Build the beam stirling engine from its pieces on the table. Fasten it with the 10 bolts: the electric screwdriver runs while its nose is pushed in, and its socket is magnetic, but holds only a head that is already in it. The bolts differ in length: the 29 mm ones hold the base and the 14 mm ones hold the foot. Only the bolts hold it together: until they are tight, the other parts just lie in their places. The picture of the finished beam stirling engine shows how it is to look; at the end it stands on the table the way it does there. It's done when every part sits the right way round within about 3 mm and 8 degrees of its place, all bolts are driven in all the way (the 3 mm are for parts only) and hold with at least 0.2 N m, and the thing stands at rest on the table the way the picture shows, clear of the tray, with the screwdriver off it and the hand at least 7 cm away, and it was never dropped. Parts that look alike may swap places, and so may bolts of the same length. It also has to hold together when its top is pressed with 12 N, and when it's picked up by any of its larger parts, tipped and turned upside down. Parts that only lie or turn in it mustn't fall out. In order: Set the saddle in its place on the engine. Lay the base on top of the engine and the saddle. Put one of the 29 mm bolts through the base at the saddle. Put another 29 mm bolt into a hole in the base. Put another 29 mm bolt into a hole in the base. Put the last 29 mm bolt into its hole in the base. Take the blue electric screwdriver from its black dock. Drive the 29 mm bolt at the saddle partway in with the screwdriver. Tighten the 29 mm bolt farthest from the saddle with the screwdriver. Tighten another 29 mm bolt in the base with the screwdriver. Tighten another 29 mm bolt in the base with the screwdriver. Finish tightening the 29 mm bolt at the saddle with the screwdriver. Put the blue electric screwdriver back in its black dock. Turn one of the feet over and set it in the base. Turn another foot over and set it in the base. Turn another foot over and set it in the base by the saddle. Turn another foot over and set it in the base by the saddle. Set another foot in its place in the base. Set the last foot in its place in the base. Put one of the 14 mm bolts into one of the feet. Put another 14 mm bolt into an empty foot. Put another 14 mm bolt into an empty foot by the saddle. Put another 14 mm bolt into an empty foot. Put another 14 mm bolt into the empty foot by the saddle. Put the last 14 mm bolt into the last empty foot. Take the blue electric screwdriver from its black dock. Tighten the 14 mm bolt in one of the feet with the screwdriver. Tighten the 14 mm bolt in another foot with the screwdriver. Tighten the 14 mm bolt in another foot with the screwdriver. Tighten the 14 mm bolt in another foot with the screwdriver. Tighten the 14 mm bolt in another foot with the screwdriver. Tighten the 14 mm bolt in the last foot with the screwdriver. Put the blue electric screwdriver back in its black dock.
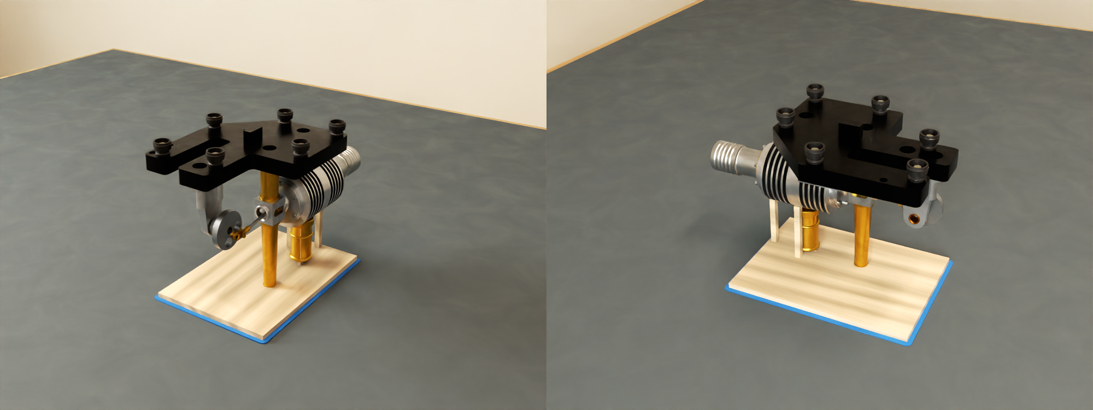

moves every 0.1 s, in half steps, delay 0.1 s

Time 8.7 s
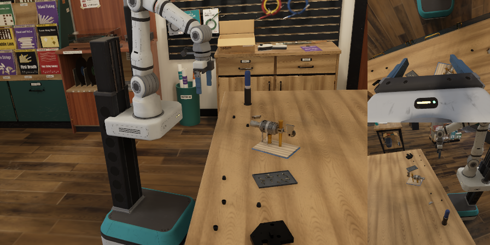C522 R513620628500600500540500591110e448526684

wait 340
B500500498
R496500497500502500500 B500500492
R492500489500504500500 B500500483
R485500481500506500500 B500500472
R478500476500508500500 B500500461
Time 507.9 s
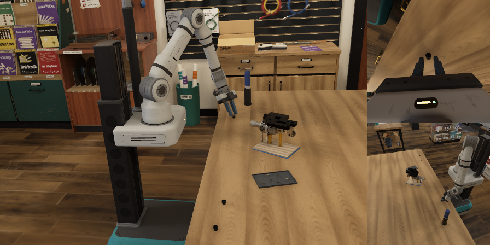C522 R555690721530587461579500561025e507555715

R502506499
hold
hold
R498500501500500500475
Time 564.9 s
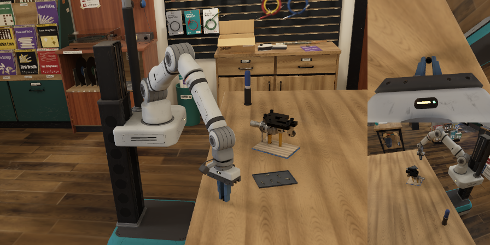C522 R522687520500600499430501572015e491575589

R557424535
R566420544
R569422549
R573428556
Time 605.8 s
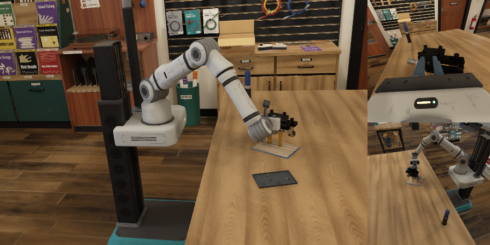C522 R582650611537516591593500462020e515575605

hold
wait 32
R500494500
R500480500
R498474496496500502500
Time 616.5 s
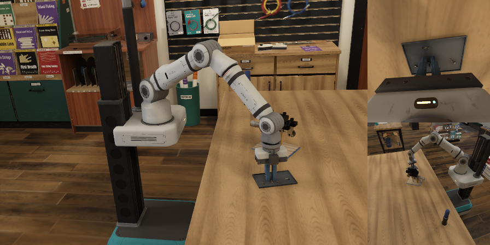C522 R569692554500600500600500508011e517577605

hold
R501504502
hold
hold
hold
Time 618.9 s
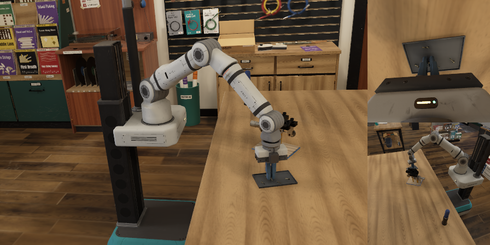C522 R570690554500600501600500508006e517576606

R510434524534514500500
R514420535547520500500
R519414544554522499500
R525414550557522497500
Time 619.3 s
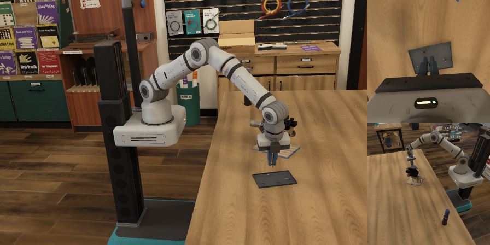C522 R572675560501597526600500496006e515575605

R530416557558524494500
R533420562559524491500
R537426566557524488500
R542432566556524486500
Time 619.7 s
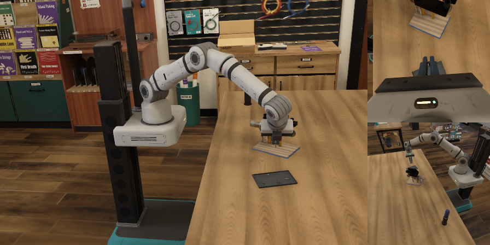C522 R578658572513579560598500480006e514578601

R546440569555524484500
R549450571554524483500
R550460573553524481500
R550470573550522480500
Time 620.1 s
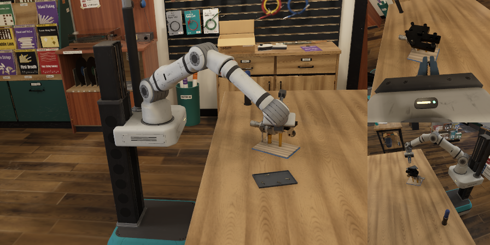C522 R588646586532550581593500464006e513578601

R545480567544520481500
R537490557536518483500
R523502540525512487500
R512512523514508492500
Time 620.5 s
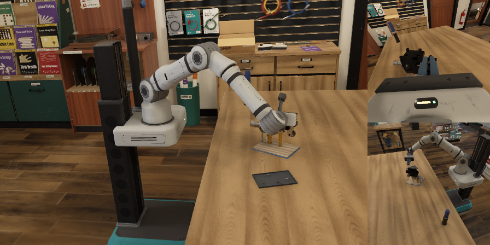C522 R596643598547520586587500452006e516578603

R507516510507504496500
R502516504
R501510502
R500504500
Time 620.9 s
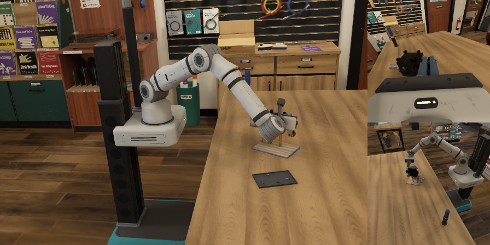C522 R598646600550515585586500449006e517580603

hold
hold
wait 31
R498504501
R497506499
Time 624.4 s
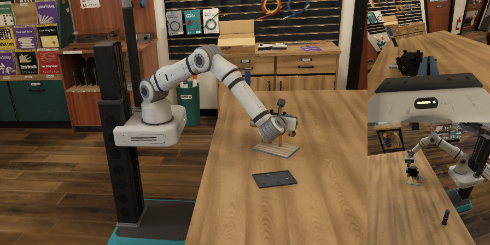C522 R598646600550515585586500450006e517581603

R497506499
R499504498
R499504498
R499504498
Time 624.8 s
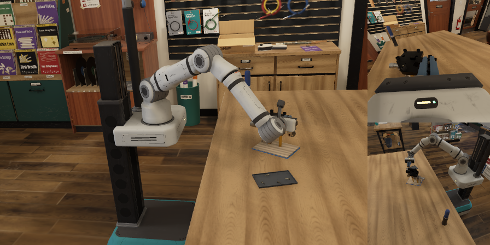C522 R597647600550515585586500450006e517581602

hold
hold
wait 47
R500502500
hold
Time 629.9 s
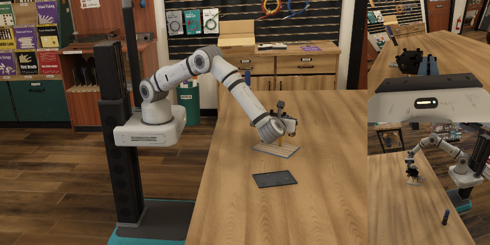C522 R597648600550515585586500450006e517582602

R500502500
hold
R501502502
hold
R500502500
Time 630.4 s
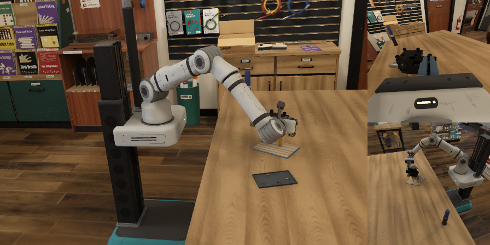C522 R598648600550515585586500450006e518582602

R498502501
hold
R500502500
hold
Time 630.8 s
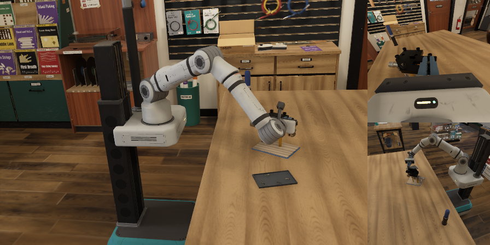C522 R597649600550515585586500450006e518582602

R500502500
hold
R501502502
hold
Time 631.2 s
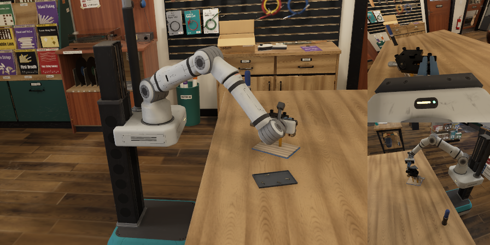C522 R597649600550515585586500450006e518582602

R500502500
hold
hold
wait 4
R500498500500500500515
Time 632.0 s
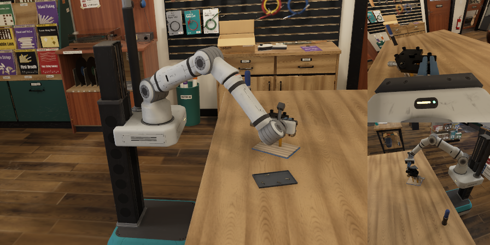C522 R598650600550515585586500450006e518583602

R500498500500500500514
hold
hold
hold
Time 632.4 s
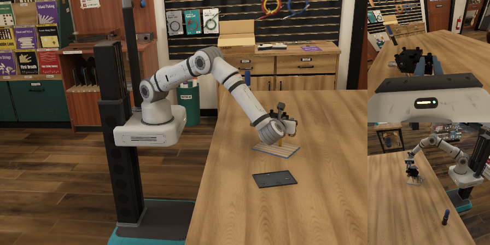C522 R598649600550515585586500450020e518583602

hold
hold
hold
hold
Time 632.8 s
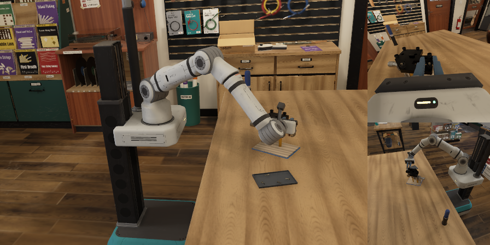C522 R598649600550515585586500450020e518583602

hold
hold
hold
hold
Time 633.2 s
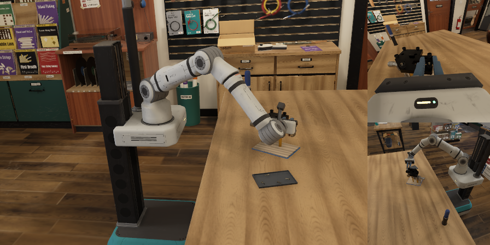C522 R598649600550515585586500450020e518583602

hold
hold
hold
hold
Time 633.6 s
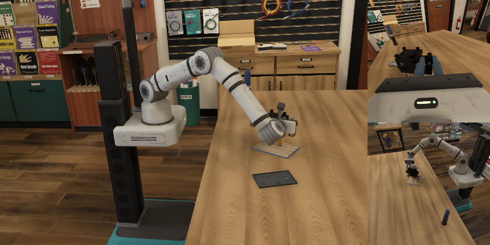C522 R598649600550515585586500450020e518583602

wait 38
R498490501
R498478501
R494478494493492504500
R487488484486482508491
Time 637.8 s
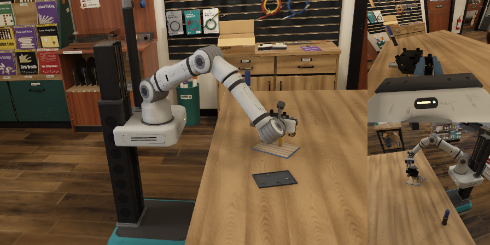C522 R597647600550515585586500450020e517581602

R479512468473468510500
R472536456462456513500
R467550447456450515500
R465552444454450511500
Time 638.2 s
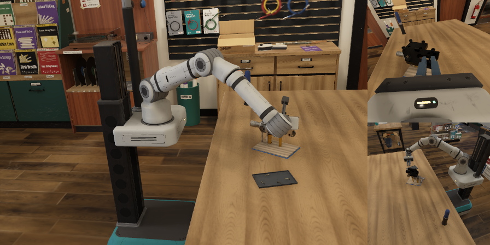C522 R593649594530533589595499468011e519586601

R464550445453450505500
R464550445451450501500
R465550444451448497500
R468548440453448493500
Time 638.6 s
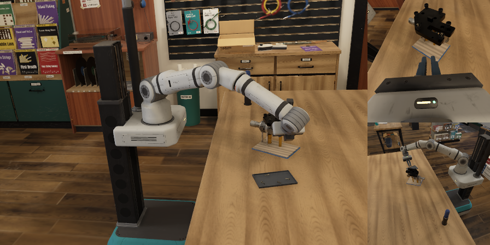C522 R586660583498563578600499503011e524597600

R471546436453448489500
R471544434454448486500
R472542435456448481500
R475546436457448475500
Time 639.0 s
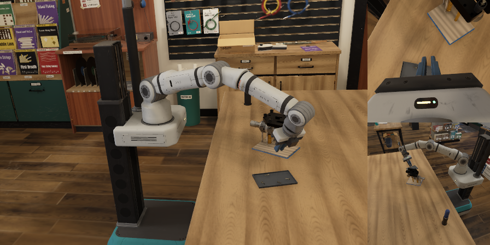C522 R580670570480585549592499539011e526596602

R476544438460448471500
R479542439462450471500
R483536446466454470500
R486532453473460471500
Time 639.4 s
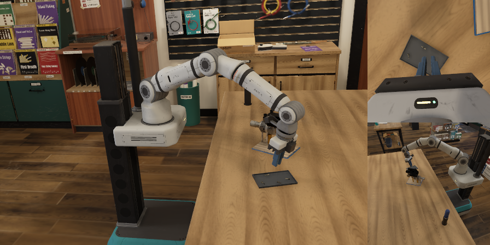C522 R575679557485598517573499569011e522584605

R491530466482470478500
R495530478488482486500
R502526490494490492500
R501522497
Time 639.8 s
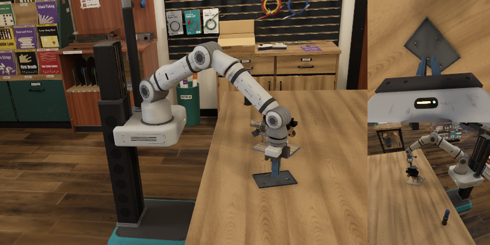C522 R573686549499600501556500583011e518578605

R500514500
hold
hold
hold
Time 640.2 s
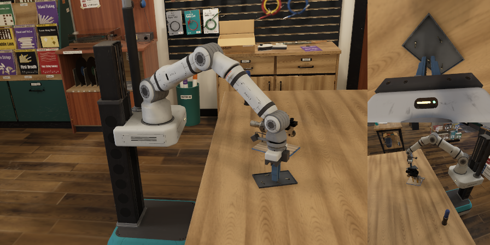C522 R573689549500600500554500584011e518580604

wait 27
R500504500
R500506500
R498506501
R498506501
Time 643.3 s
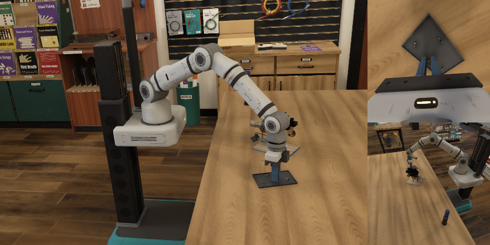C522 R573690549500600500554500584011e518580604

R498506501
R500508500
R499508498
R497508499
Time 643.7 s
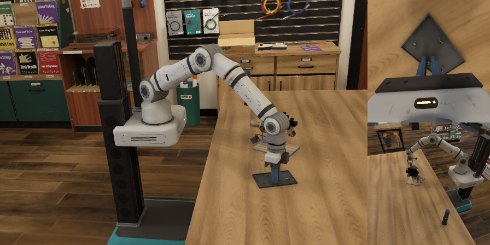C522 R573691549500600500554500584011e518581604

R498506501
R498506501
hold
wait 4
R500506500501500502489
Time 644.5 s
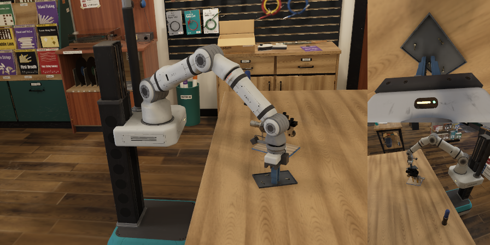C522 R573692549501600500554500584011e518581603

hold
hold
R500506500
hold
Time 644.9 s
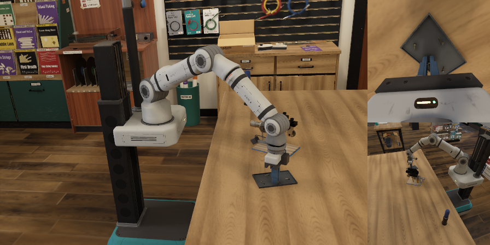C522 R573692549500600500554500584006e519582603

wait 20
R500502500
R500492500
R499478503500502500500
R498458510503510505500
R497444520509520513500
R495428534518536522500
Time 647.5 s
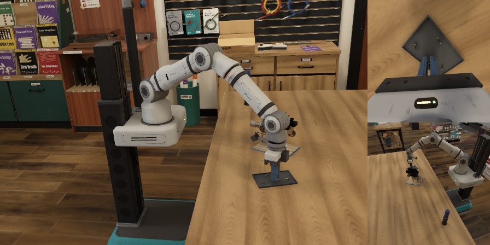C522 R572688550499600501557500582006e518579605

R495416546528548528500
R494410557533552528500
R498414564536554526500
R499418571539554522500
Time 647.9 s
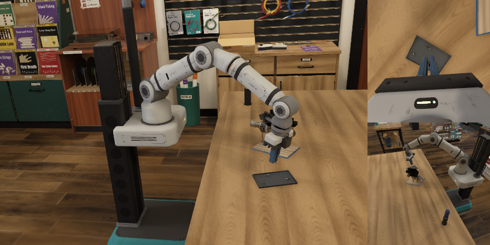C522 R572672559485597520578499562006e519579606

R500424577542554519500
R502428585542554516500
R508430591545554512500
R509434593545554508500
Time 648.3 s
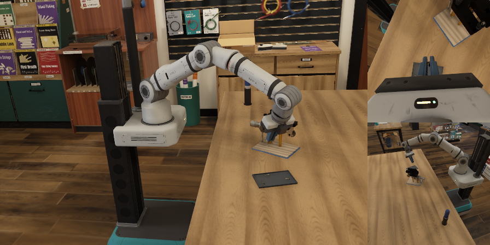C522 R572656574486585551596499528006e517577606

R508442591544556502500
R510452596544556497500
R514462599545556492500
R516472602544554490500
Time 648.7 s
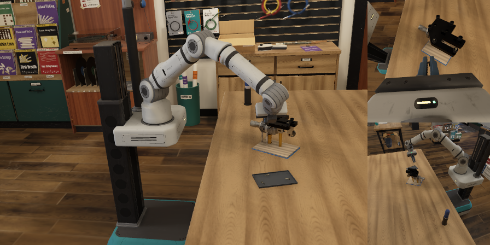C522 R574644593509565575599499490006e511566609

R516480602543554486500
R516488598540554481500
R517498591536552479500
R515508578532548479500
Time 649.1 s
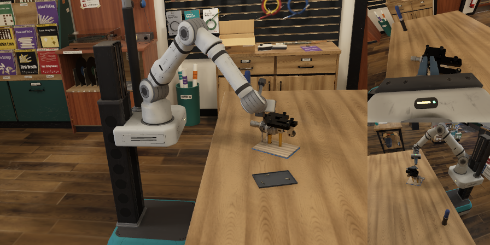C522 R578639614544538581588498453006e504555616

R511516564525540482500
R505522540516528487500
R503524523510516493500
R501524511
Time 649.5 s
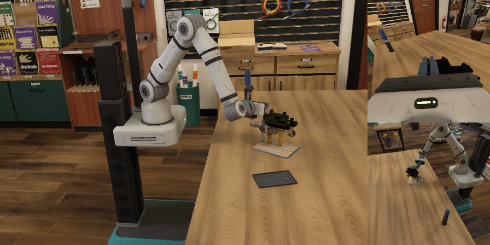C522 R580642627569517570571499430006e504553619

R500520504
hold
R499504498
hold
